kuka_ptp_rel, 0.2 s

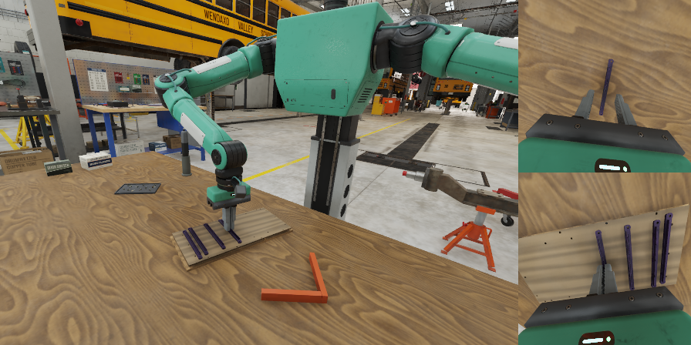R joints 68 21 -108 96 -115 68 10, 485 -38 791, 0 0 -100, 96 -28 0, 3. L joints 37 70 -61 59 -94 63 -3, 489 722 798, 0 1 -100, 19 -98 -1, 40. Torso joints 732. Base. Camera 883 384 1155, -74 -59 -33, -64 77 4

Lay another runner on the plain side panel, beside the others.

R: PTP_REL {A1 0.02, A2 -0.03, A3 -0.02, A4 -0.07, A5 0.07, A6 0.09, A7 -0.05}
R: GRIP(21.6)
L: PTP_REL {A1 -0.24, A2 -0.67, A3 0.14, A4 -1.05, A5 0.57, A6 -0.24, A7 -0.37}
